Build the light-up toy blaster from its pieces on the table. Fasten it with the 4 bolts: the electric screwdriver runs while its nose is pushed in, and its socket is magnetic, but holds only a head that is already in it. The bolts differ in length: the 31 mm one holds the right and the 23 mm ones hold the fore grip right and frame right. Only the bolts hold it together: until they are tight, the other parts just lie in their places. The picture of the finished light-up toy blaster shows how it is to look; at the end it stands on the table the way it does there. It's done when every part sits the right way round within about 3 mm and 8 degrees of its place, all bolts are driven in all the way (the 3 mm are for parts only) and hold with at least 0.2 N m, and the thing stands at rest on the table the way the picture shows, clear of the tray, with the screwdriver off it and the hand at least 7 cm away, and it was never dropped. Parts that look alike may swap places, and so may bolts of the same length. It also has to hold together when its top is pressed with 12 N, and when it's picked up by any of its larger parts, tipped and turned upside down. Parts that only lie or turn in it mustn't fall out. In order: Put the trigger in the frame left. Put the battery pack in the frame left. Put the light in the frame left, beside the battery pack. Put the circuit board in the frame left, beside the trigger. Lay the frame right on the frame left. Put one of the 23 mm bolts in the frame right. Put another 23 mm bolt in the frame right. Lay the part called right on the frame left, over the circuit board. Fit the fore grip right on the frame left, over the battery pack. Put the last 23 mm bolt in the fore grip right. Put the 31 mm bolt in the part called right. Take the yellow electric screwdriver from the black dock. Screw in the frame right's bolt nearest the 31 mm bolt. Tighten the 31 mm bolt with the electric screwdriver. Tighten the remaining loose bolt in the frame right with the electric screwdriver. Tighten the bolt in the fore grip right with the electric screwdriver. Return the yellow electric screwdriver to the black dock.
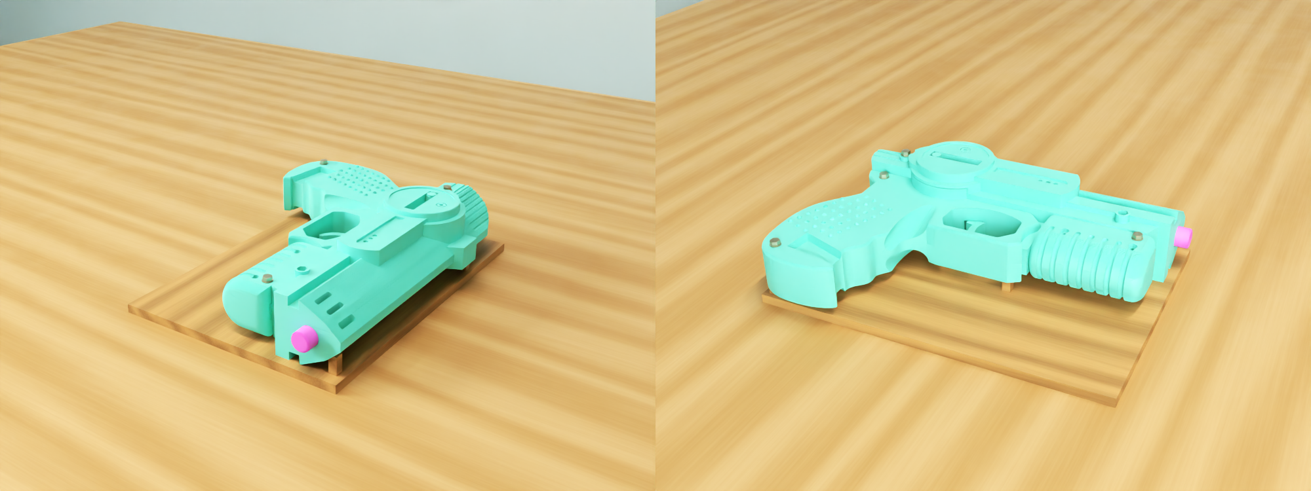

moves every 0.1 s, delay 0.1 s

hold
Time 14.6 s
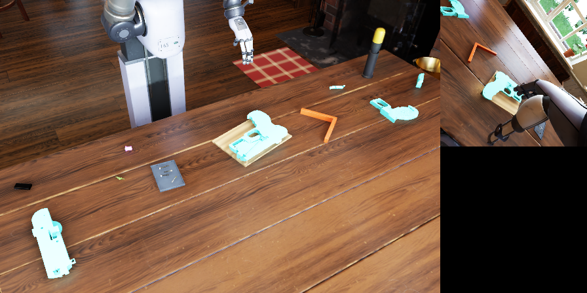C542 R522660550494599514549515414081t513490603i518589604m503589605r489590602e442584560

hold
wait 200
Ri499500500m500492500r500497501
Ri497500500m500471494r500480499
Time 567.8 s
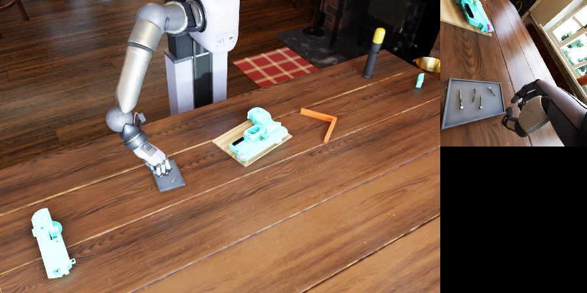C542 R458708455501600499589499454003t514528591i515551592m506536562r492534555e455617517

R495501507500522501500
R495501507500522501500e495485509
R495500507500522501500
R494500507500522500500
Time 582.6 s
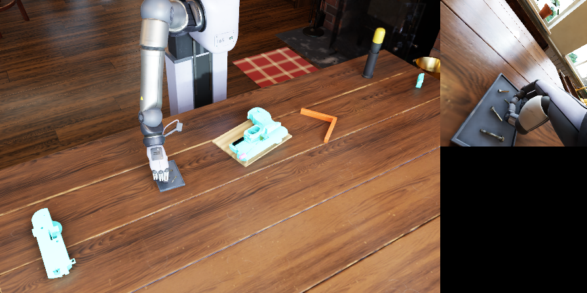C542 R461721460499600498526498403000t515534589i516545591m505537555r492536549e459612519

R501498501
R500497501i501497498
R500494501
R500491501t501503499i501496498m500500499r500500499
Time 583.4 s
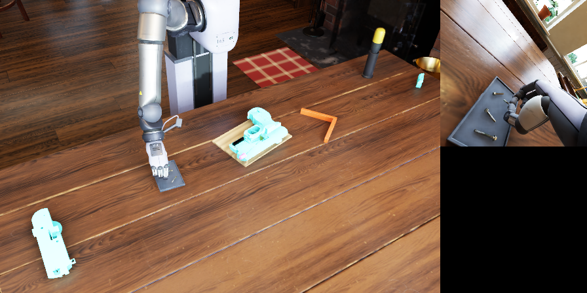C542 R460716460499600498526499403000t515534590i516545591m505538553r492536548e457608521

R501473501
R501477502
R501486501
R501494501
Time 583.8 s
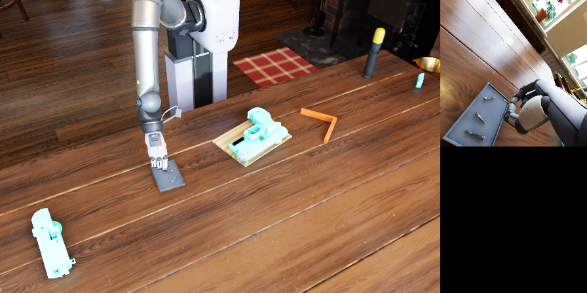C542 R461707460499600498526498403000t515534590i516545591m505538553r492537547e452603526

hold
hold
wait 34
R500498501
R500491501
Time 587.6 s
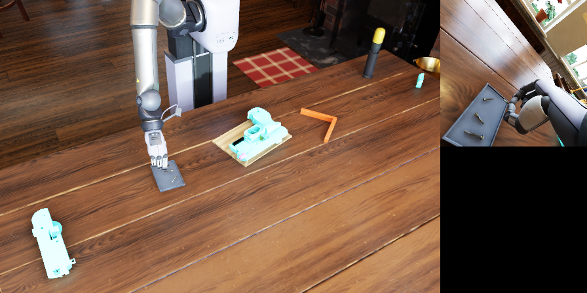C542 R461707460499600498526498403000t515534590i516545591m505538553r492537547e451602527

R500482501
R500476500500503504500
R500475499500506508500
R501479497499509512500
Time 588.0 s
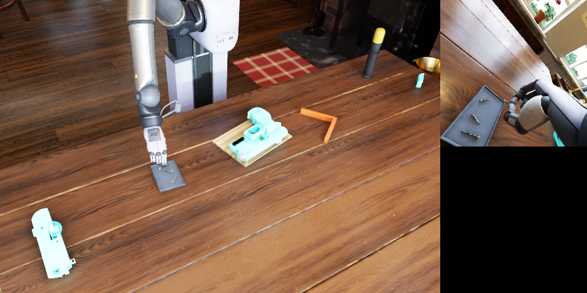C542 R460702460498600498525499403000t515534590i516545591m505538553r492537547e449599530

R502486495499511514500
R502492494499512515500
R501495494499512515500
R501496494499511514500
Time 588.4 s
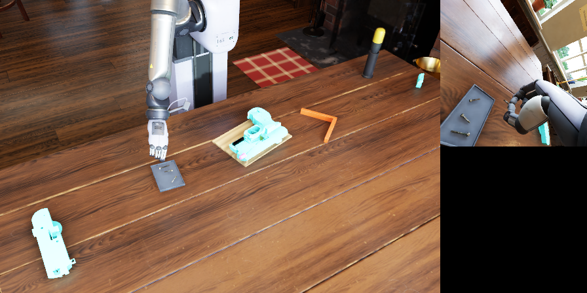C542 R460697458482598499513501401000t515534590i516545591m505538553r492537547e470595530

R501496495499510513500
R502497497500508511500
R502498498500506509500
R501498499500504506500
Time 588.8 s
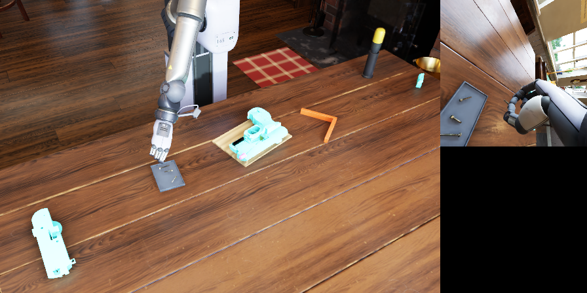C542 R459695456467594501500501400000t515534590i516545591m505538553r492537547e487599530

R500498500499502503500
hold
hold
R501499501
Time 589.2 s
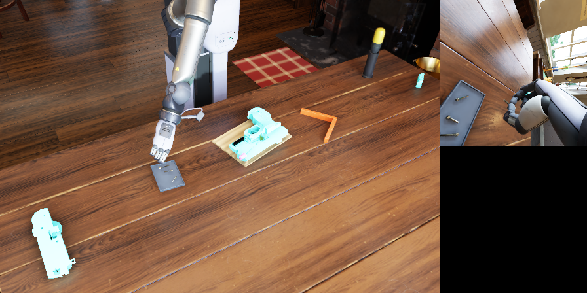C542 R459695456462592502496501400000t515534590i516545591m505538553r492537547e491601531

hold
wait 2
B500501500
B499507500
B498516500
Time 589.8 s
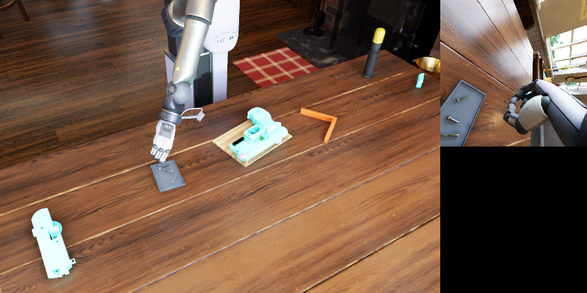C542 R459695456462593502496501400000t515534590i516545591m505538553r492537547e491601531

R502498502 B496526500
B495535499
B494544499
B494551499
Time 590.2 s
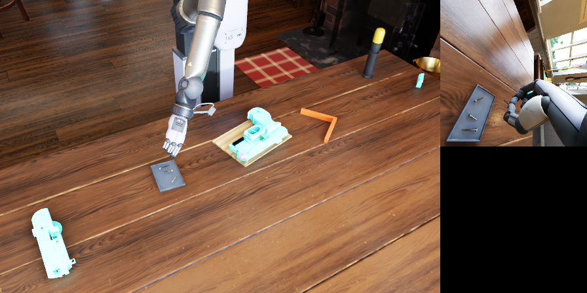C542 R469695464462593502496501400000t515534590i516545591m505538553r492537547e499601537

B493557500
B492562500
B491566499
B491568499
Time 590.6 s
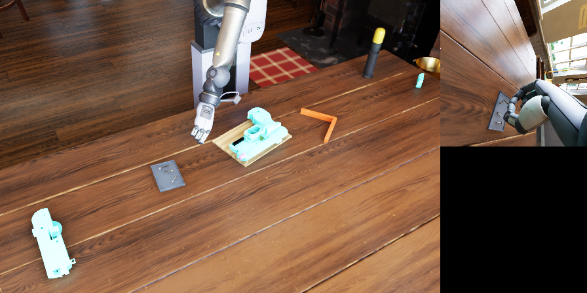C542 R489695479462593502496501400000t515534590i516545591m505538553r492537547e518601552

B491569499
B491568499
B491567499
B491564500
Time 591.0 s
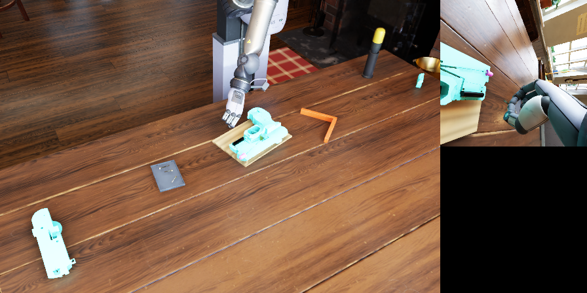C542 R512695498462592502496501400000t515534590i516545591m505538553r492537547e541601570

B492559500
B493553499
B494546499
B495538500
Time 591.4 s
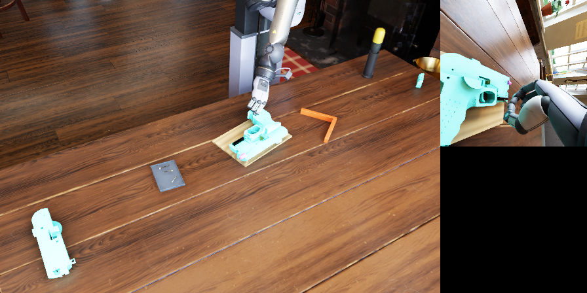C542 R531695513462592502495501400000t515534590i516544591m505538553r492537547e562601586

B496530500
B497521500
B498511500
hold
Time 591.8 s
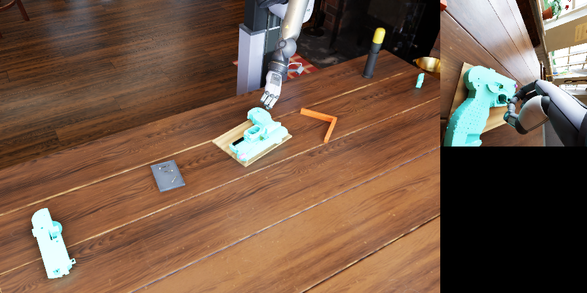C542 R541695521462592502495500400000t515534590i516545591m505538553r492537547e573601594

hold
hold
hold
hold
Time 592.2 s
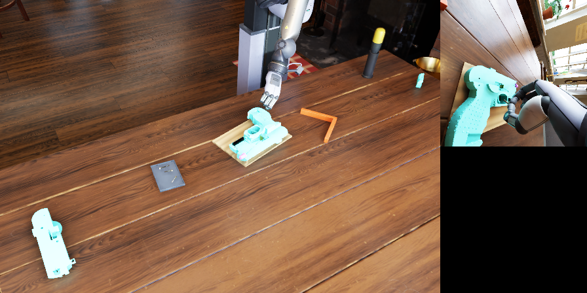C542 R540695520462593502495501400000t515534590i516545591m505538553r492537547e573601595

hold
Rt501504499
hold
hold
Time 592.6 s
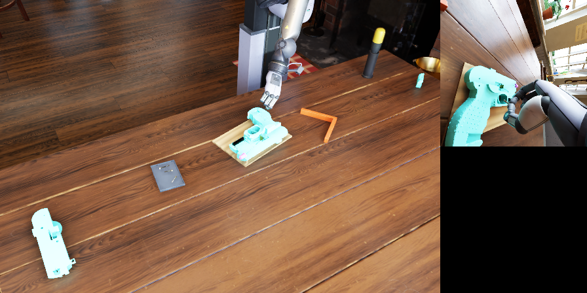C542 R541695520462593502495501400000t515534590i516545591m505538553r492537547e573601595

hold
Rt501503498
hold
hold
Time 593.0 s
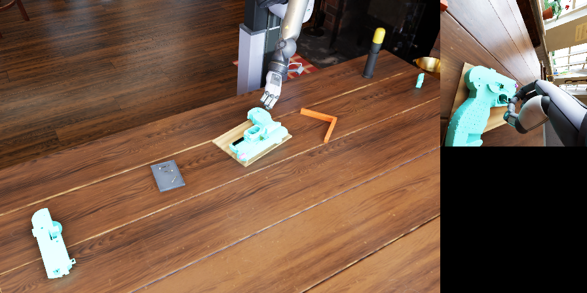C542 R541695520462593502495501400000t516534590i516545591m505538553r492537547e573601595

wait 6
R502498501500501501500
R505497500501503504500
R507497499502505507500
R506497498503508510500
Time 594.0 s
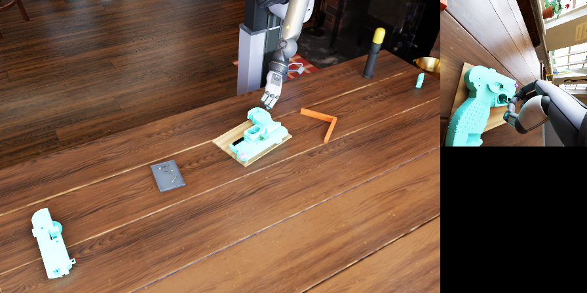C542 R541695520461592503494501400000t516534590i516545591m505538553r492537547e574602595

R504497496503510512500
R502497494503511514500
R502497494503511514500
R501497494504511513500
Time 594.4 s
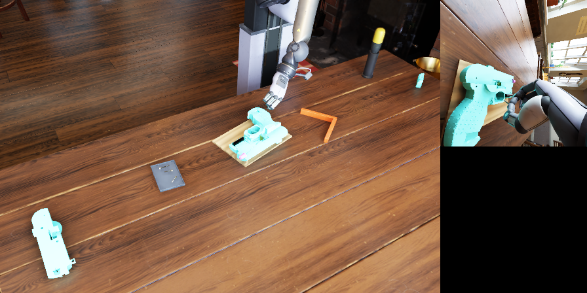C542 R542694519449585512483503402000t516534590i516545591m505538553r492537547e579606594

R501497495503510512500
R501497496503508510500
R501497498502506508500
R501498499501504506500
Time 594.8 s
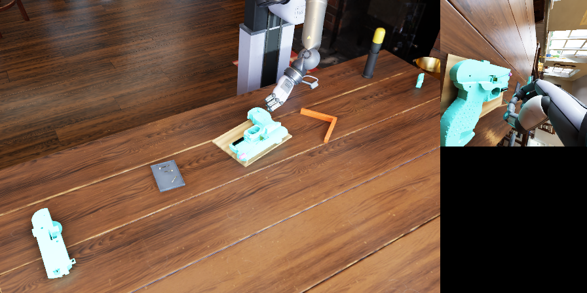C542 R541693517439576522470504405000t516534590i516545591m505538553r492537547e582613591

R500499500501503504500
hold
hold
hold
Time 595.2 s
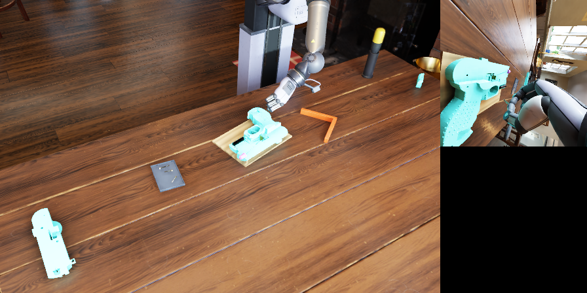C542 R541693517436573526466503406000t516534590i516545591m505538553r492537547e582616590

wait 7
Rt500503498
hold
hold
hold
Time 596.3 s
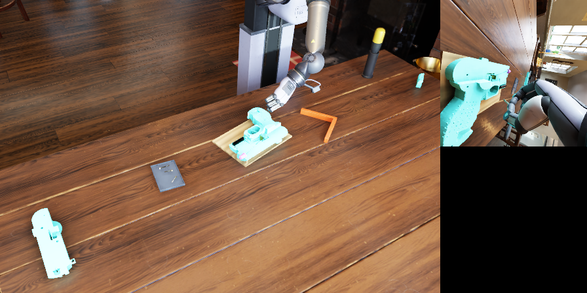C542 R541693517436572526466503406000t516534590i516545591m505538553r492537547e582616590

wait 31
Rt499503499
hold
hold
Ri500496497
hold
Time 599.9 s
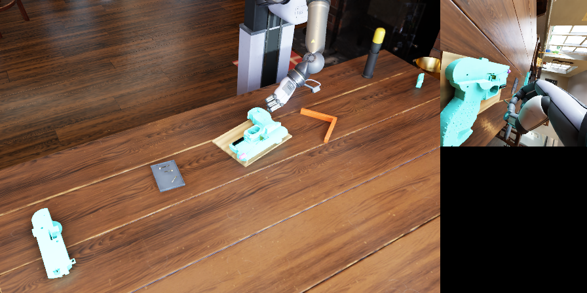C542 R541693517436572526466503406000t515534590i516545591m505538553r492537547e582616590

hold
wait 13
Rt501503498
hold
R502500501500500501500
